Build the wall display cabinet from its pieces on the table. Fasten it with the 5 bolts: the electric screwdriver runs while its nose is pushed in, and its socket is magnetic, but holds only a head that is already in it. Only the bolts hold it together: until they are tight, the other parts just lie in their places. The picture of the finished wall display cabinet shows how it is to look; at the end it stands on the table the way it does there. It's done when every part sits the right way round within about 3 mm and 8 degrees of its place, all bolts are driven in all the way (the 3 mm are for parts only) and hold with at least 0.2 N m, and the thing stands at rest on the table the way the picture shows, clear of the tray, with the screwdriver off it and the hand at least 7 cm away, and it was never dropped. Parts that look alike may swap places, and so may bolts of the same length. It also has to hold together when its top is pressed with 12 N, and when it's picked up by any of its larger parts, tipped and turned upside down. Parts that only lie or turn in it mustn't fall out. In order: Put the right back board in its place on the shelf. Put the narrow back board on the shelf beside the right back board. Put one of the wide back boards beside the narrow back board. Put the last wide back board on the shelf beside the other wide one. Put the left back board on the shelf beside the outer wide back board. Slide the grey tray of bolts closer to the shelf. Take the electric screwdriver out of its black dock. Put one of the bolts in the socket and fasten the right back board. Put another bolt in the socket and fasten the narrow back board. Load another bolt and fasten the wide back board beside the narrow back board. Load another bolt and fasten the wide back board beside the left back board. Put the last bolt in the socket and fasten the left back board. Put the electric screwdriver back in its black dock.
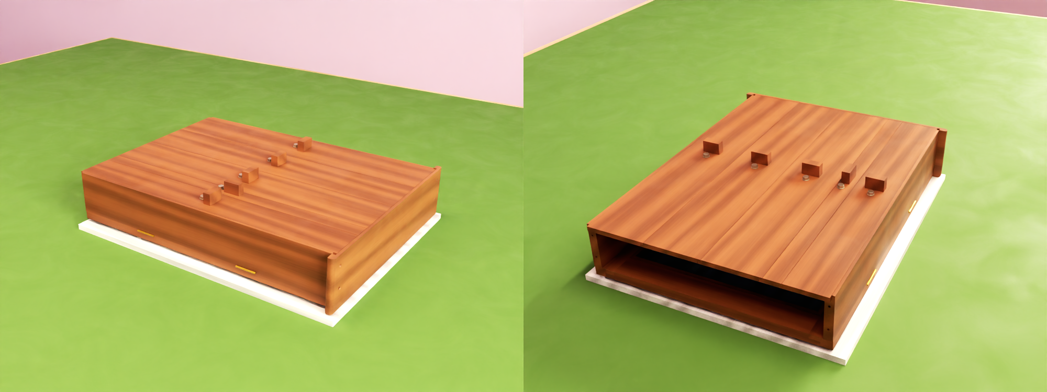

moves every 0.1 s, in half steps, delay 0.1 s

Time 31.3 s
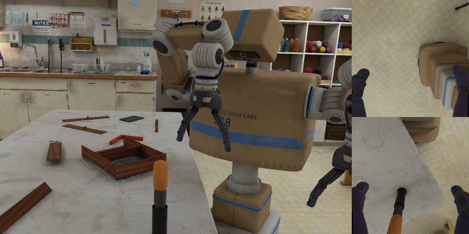C513 R520562455500600500585500447126t500426646i500574647e493494504 L596584405499600500414500552126t500575646i500426647e644507424

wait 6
R497492505t500502501i500498501
R489480506496498501500t500509503i500487504e500484514
R471468507494498499500t500517505i500474506e488472530
R444462507492496499500t500527505i500458505e472466543
R422464506490494500500t500522502i500465501e459464551
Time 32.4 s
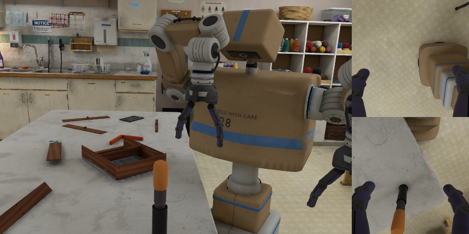C513 R517558456499600498585499447111t500434649i500562650e492490507 L596584405499600500414500552126t500575646i500426647e644507424

R406474504488494500500t500522500i500466496e447472553
R400488507488494500500t500482495i500523495
R396496510488494500500t500488494i500526495
R392498511488496500500t500497495i500519496
R396500510488496500500t500507497i500504496
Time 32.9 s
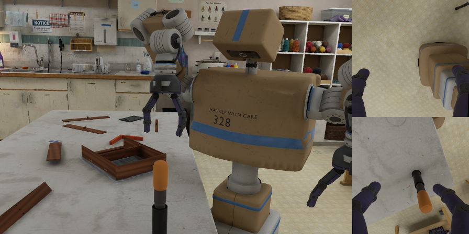C513 R493553457501599487588493452084t500444649i500545650e476485521 L596584405499600500414499552126t500575646i500426647e644507424

R396500508490494502500t500507499i500498498e451510538
R394500506490494502500t500505500i500496500
R393496504488496502500t500510500i500489500
R395498504488496502500i500495500
R398500506488494500500t500507500i500488500
